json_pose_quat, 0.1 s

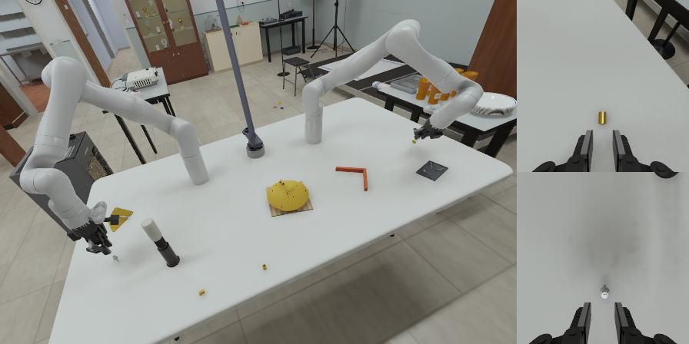R 374 -708 97, 0 0 -100, 100 -1 0, 26. L 395 713 65, -51 22 -83, 39 92 1, 22. Camera 1062 -295 749, -75 20 -63, 36 92 -14
{"right": {"position": [0.374, -0.708, 0.097], "rotation": [0.000, -0.711, -0.703, -0.001], "gripper": 0.026}, "left": {"position": [0.395, 0.713, 0.065], "rotation": [0.285, -0.191, -0.937, -0.061], "gripper": 0.022}}

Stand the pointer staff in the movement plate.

{"right": {"position": [0.375, -0.709, 0.098], "rotation": [0.000, -0.732, -0.681, -0.001]}}
